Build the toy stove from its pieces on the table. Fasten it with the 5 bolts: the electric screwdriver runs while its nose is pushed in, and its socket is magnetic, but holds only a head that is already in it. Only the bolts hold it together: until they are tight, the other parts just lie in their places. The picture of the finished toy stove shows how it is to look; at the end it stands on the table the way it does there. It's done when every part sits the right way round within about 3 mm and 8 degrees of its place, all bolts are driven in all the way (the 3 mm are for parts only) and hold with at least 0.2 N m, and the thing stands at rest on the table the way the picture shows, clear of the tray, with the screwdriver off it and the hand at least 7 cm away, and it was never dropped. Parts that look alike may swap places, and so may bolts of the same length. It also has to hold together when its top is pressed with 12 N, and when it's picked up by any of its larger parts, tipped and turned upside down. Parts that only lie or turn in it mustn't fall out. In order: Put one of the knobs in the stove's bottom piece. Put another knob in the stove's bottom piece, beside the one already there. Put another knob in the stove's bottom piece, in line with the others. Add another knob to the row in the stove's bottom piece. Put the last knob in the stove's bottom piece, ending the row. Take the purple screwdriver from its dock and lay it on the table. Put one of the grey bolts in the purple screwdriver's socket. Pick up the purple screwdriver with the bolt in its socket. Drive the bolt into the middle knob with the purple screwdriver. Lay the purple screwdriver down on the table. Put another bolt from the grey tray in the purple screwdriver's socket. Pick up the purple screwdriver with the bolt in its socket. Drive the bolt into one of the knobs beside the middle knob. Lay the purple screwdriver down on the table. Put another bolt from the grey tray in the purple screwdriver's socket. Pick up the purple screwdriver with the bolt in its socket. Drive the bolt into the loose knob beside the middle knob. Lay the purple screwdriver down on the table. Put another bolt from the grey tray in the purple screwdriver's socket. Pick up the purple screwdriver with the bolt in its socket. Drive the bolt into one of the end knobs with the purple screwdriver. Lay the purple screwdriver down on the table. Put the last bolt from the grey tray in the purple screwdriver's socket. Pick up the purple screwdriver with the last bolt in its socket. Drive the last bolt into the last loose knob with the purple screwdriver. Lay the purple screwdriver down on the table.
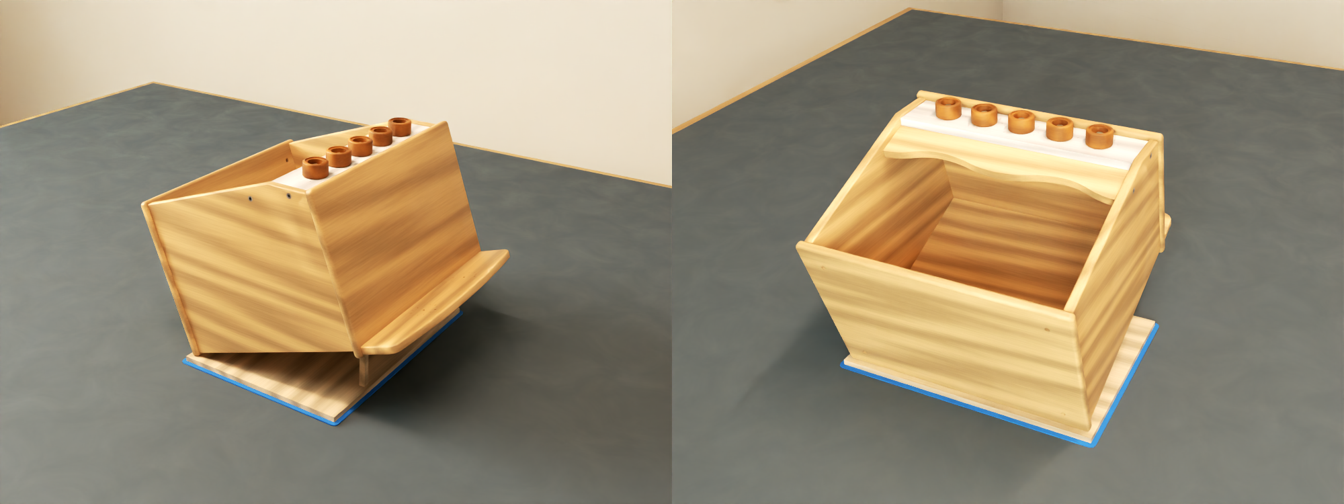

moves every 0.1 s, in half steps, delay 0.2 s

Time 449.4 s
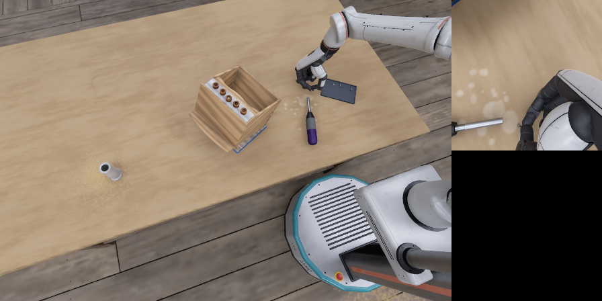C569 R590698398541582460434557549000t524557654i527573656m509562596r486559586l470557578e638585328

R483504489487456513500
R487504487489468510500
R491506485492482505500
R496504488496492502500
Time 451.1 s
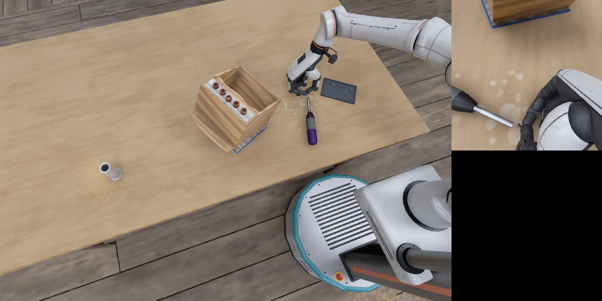C569 R584701395548582471414551503000t524557654i527573656m509562596r486559586l470557578e635593334

R504496493
R502498494
R502498494
R502498494
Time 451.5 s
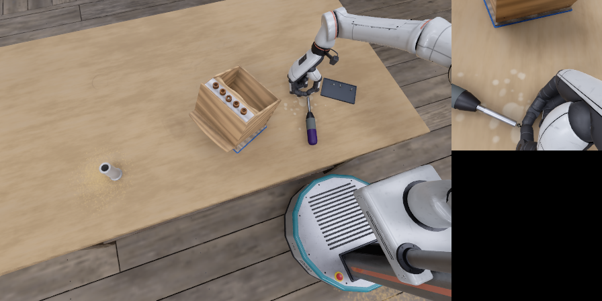C569 R585701393548582471414551503000t524557654i527573656m509562596r486559586l470557578e635592333

R502498494
hold
R502500497
R502500497
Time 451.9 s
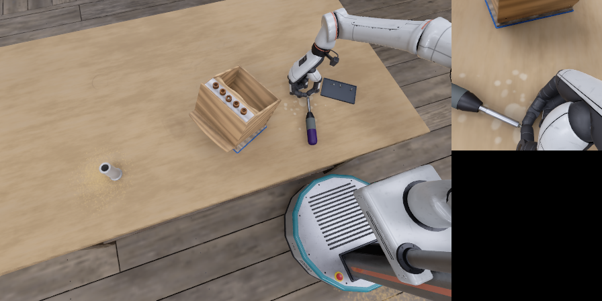C569 R585701393548582471414551503000t524558654i527573656m509562596r486559586l470557578e635591333

R502500497t502504498
R502500497
R501502498
hold
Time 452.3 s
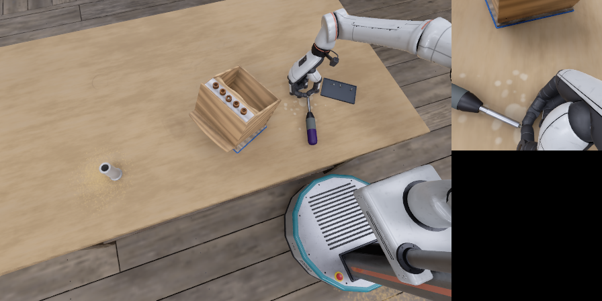C569 R585701392548582471414551503000t523558654i527573657m509562596r486559586l470557578e635591333

R502502497503500499500
R500500496513500499500
R502498494523500498500
R502496494527500498500
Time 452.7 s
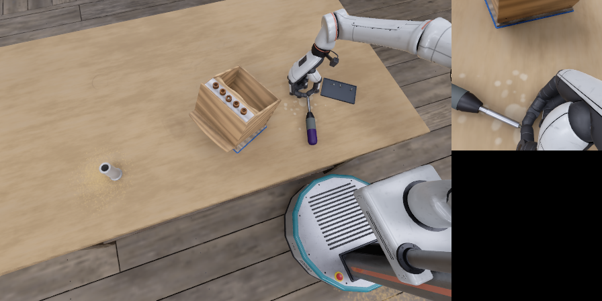C569 R585701392548583471414551504000t524557654i527573657m509562596r486559586l470557578e635591332

R502494494525500502500
R503494495516500508500
R505496496507502516500
R507496500502504527500t502505497i501496498m500500499r500500499l500500499
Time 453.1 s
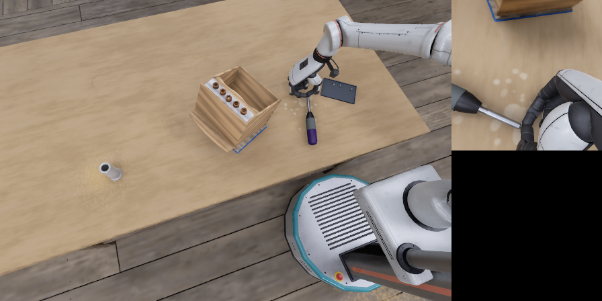C569 R585701392548586486414550512000t524557654i527574657m509562596r486559586l470557578e637583325

R508496498504504535500t502506497i501495498m500501498r500501498l500501498
R511496497503506540500m500501497r499501497
R511496497501506543500t502507496i501494497m500501497r499501497l501501498
R510498499501506543500t502508496m500500497r500501497l500501498
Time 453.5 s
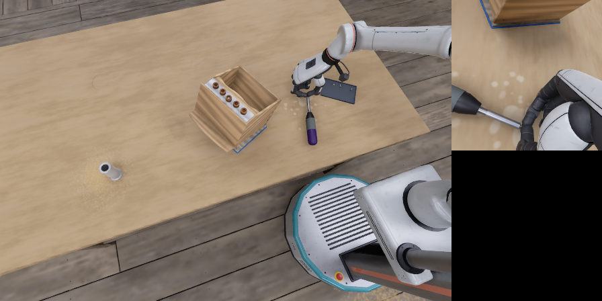C569 R586701391532594488407534516000t524558654i527574657m509562595r486559585l469557577e643578322

R510498499501508543500m500500497r500501497l500501498
R511500497501508543500t502506497i501496498
R511502497502506542500t501503498i500498499m500500501r500500501l501499500
R509502496502506542500m500500504r500499503l501499502
